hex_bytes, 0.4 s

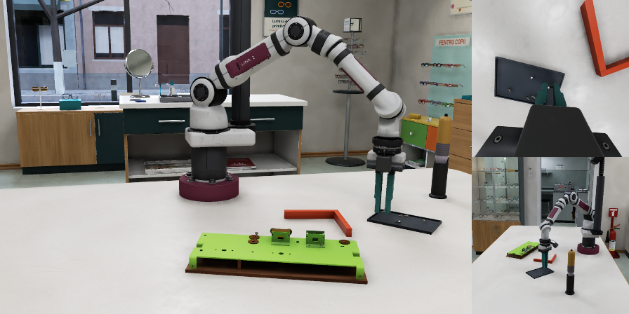R 356 356 1116, 0 100 0, -89 0 45, 11. Camera 385, 0 20 98, 100 -1 0

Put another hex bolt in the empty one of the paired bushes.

7C27D386D7FB8066CFFFF
